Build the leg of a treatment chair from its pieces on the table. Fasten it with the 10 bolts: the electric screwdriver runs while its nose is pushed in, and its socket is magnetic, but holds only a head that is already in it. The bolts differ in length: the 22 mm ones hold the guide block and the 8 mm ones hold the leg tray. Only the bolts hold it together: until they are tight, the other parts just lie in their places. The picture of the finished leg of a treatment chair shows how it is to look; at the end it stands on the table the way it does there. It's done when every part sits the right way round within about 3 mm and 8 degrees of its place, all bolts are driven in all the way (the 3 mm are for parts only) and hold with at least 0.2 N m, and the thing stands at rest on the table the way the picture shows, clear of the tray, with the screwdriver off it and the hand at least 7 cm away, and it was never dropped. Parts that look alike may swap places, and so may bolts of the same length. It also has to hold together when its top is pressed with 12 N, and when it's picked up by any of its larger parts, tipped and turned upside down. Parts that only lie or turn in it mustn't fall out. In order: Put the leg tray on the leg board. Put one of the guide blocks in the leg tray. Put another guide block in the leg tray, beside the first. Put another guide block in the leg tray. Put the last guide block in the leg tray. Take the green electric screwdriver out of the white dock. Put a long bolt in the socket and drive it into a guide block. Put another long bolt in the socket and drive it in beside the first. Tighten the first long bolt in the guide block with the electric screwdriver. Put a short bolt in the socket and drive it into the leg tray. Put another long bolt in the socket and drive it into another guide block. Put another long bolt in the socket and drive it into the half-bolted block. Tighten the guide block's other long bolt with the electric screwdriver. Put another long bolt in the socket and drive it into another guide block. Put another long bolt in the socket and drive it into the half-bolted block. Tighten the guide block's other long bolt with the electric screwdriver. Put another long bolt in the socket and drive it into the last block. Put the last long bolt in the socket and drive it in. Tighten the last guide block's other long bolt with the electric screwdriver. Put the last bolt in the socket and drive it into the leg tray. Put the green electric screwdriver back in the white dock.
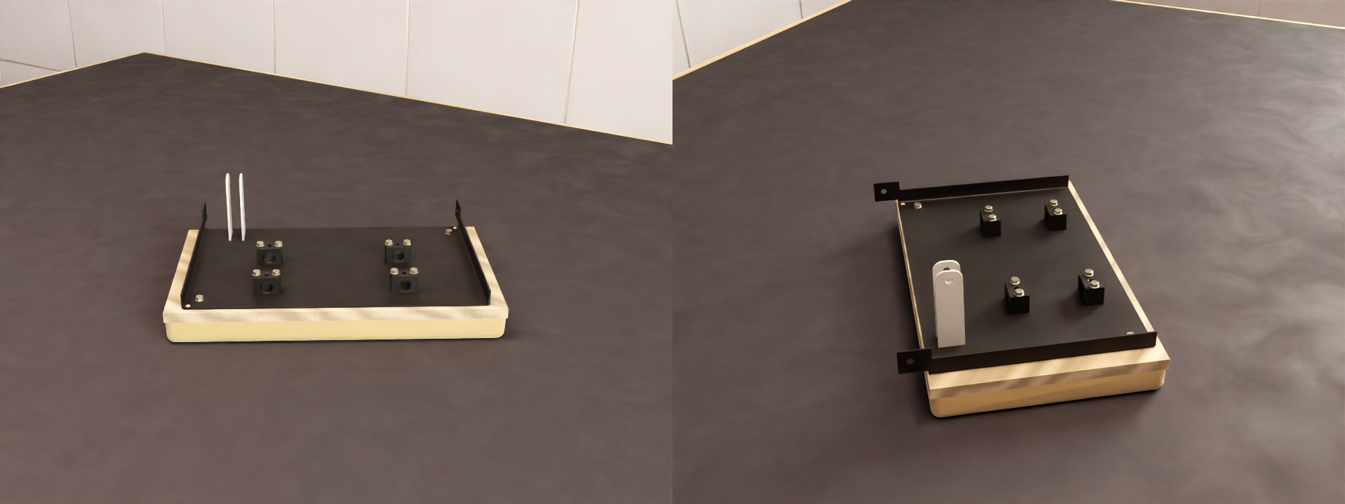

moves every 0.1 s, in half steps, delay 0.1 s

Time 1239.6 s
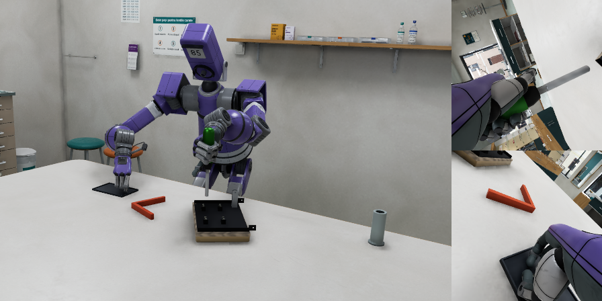C513 R410642660501600495512495401001t517536605i518561608m507543574r490541565e380607755 L498583560550534420586489550000t566405579i521469572m505472561r490475554e531579671

Ri499500500
Rt500495502i500499500
R501504504t500495502
R501500504t501495502
R498492502
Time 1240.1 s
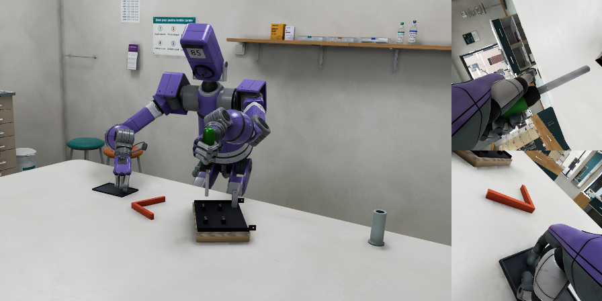C513 R410641660501600495512495401003t517534606i518561608m507543574r490540566e380607755 L498583560550534420586489550000t566405579i521469572m505472561r490475554e531579671

R492480501t501496501
R483464497t500499500
R481462497t500503499
R483466497
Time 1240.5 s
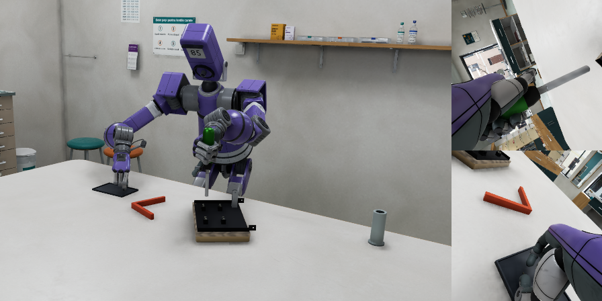C513 R408637660501600495512495401007t518530607i518561608m507543574r490540566e379605755 L498583560550534420586489550000t566405579i521469572m505472561r490475554e531579671

R490478500
R494488501
R498496500
hold
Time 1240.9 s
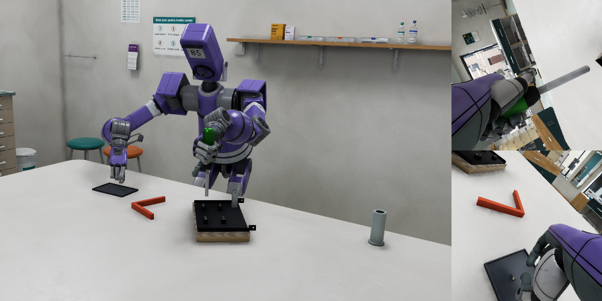C513 R406633659501600495512495401004t518533607i518561608m507543574r490540566e378603754 L498583560550534420586489550000t566405579i521469572m505472561r490475554e531579671

hold
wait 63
R500500500500502500500
R502504500500516502500
R504508501500534502500
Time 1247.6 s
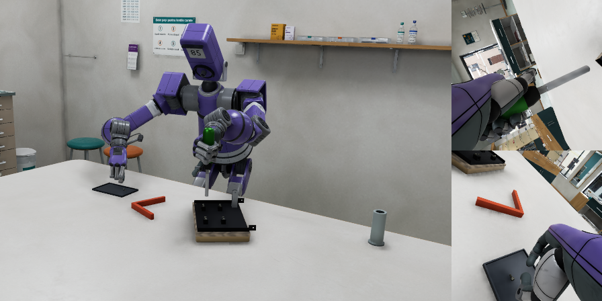C513 R406633659501600495508495400004t518533607i518561608m507543574r490540566e378604754 L498583560550534420586489550000t566405579i521469572m505472561r490475554e531579671

R507512503500552500500
R509516503500562500500
R511520502502564500500
R511522504502560502500
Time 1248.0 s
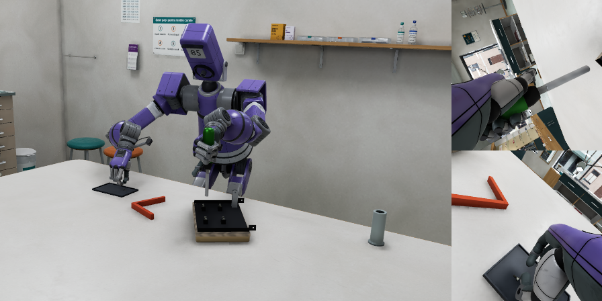C513 R407636660499600496469496405004t518533607i518561608m507543574r490540566e384610751 L498583560550534420586489550000t566405579i521469572m505472561r490475554e531579671

R509522503500542502500
R507522503500520502500
R504520501500508500500
R500516500500502500500
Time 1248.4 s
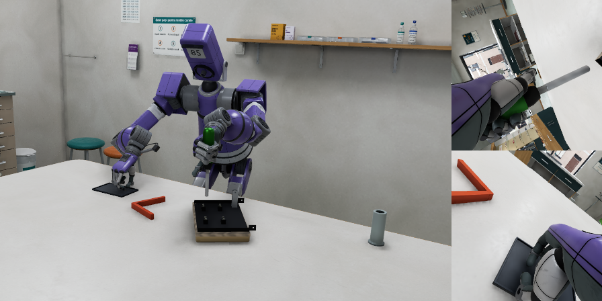C513 R409640660498600496451496413004t518533607i518561608m507543574r490540566e389614749 L498583560550534420586489550000t566405579i521469572m505472561r490475554e531579671

R500512500
R500508500
Rt499501500
hold
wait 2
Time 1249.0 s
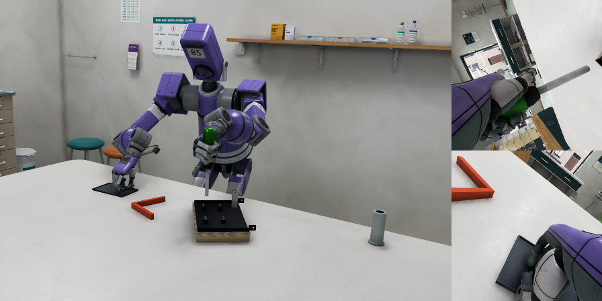C513 R409641660498600496451496413003t517534606i518561608m507543574r490540566e389614749 L498583560550534420586489550000t566405579i521469572m505472561r490475554e531579671

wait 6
Rt500502500i500497500
R498506502t500501499i500498499r500500499
Rt501504498i501496498m500500497r500500497
R498506500t501506497i501495497
Rt501505498m500500497r500500497
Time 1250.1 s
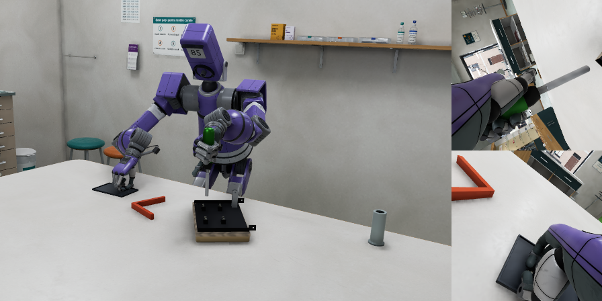C513 R409642660498600496451496413000t518537604i519557606m507543572r490540563e389614749 L498583560550534420586489550000t566405579i521469572m505472561r490475554e531579671

R500500500i500497499m500500497r500500497
Rt500503500i500498500m500500497r500500497
Rm500500497r500500497
Rt500502500i500498500m500500497r500501497
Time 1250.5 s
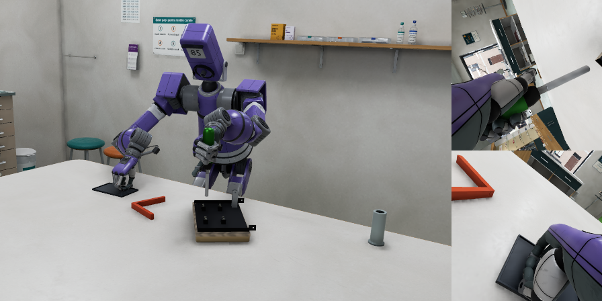C513 R409642660498600496451496413000t518540604i519554605m507543568r490540560e389614749 L498583560550534420586489550000t566405579i521469572m505472561r490475554e531579671

Rt500502500m500500497
Rt500501501i500500501m500500497r500501498
Rt499497502i499503503m500501499r500501500
Rt500496502i499505503m500501503r500500503
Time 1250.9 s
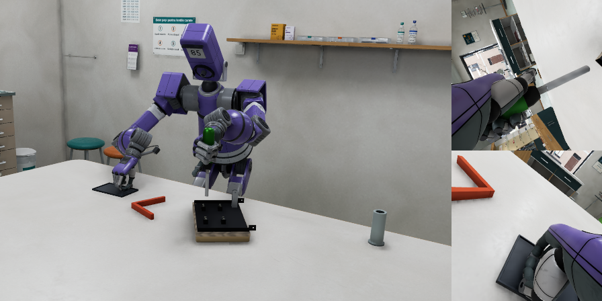C513 R409642660498600496451495413000t518540605i519553606m507543565r490542557e389614749 L498583560550534420586489550000t566405579i521469572m505472561r490475554e531579671

Rt500496501i499505502m500499506r500497507
Rm500498506r500498507
R500506502r500500505
Rt500498501m499500502
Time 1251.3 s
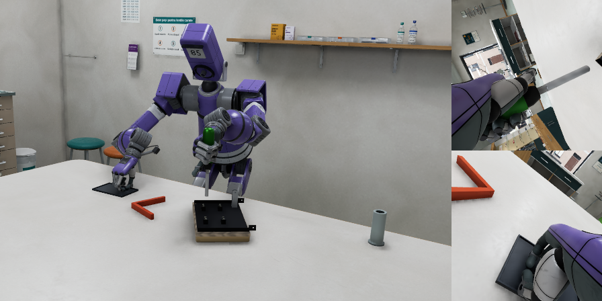C513 R409642660498600496451496413000t518537606i518558608m507542571r490540565e389614749 L498583560550534420586489550000t566405579i521469572m505472561r490475554e531579671

R501506504m499501502
Rt500504501i501496500m500502503
R500508502
Ri501495500
Rt500504500i500495500
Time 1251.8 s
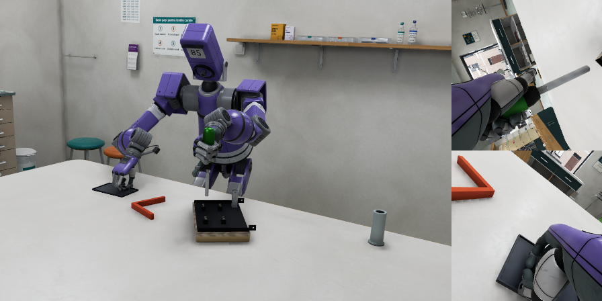C513 R409642660498600496451496413000t518540606i519555608m507544574r490540566e389614749 L498583560550534420586489550000t566405579i521469572m505472561r490475554e531579671

Rt500500499i500499499
Rt500503498i500497498m500500498r500500498
Rt501505497i501495497m500500497r500500497
Rm500500497r500500497
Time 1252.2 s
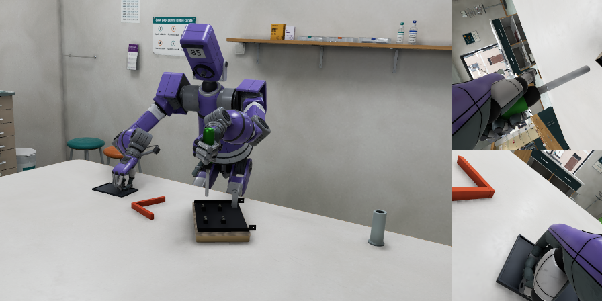C513 R409642660498600496451496413000t517541605i519554607m507544573r490540565e389614749 L498583560550534420586489550000t566405579i521469572m505472561r490475554e531579671

Rm500500497r500500497
Rt501504498m500500497r500500497
Rm500500497r500500497
Rm500500497r500500497
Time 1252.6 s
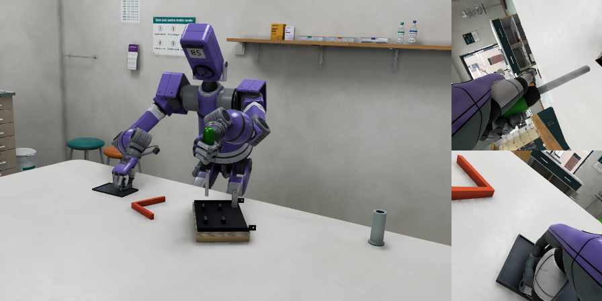C513 R409642660498600496451495413000t518542605i520552606m507544569r490540561e389614749 L498583560550534420586489550000t566405579i521469572m505472561r490475554e531579671

Rm500500497r500501497
Rm500500497
Rm500500497r500501498
Rm500500497r500501499
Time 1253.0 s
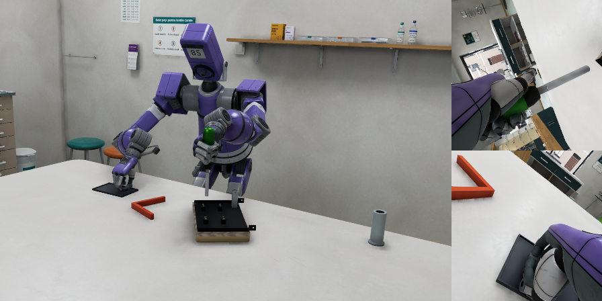C513 R409642660498600496451495413000t518542605i520552606m507544565r490541557e389614750 L498583560550534420586489550000t566405579i521469572m505472561r490475554e531579671

Rm500501498r500501499
hold
Rt500500499i500500499m500500503r500500502
Rt500495501i499506501m500499506r500498506
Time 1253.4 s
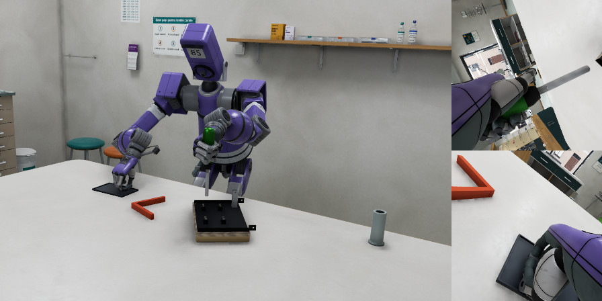C513 R409642660498600496451495413000t518542605i520552606m507545564r490542557e389614750 L498583560550534420586489550000t566405579i521469572m505472561r490475554e531579671

R500506502t500491502i499508502m500498509r500497507
Rt500490503i499508502m499500504r500498507
Rt500490503i499506502m499500502r500500504
Rt500490503i499504501m500500502
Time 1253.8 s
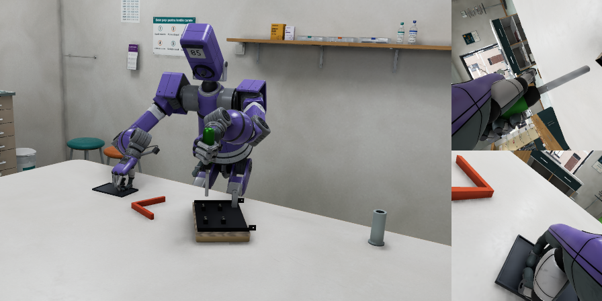C513 R408642660498600496451496413000t518539604i518561608m506544571r490540565e389614749 L498583560550534420586489550000t566405579i521469572m505472561r490475554e531579671

Rt499489503i499501500m500499503
Rt499489504i500499500m500500502
Rt499491502i500499500m500501502
R501506504t500497501i500499499m500501501
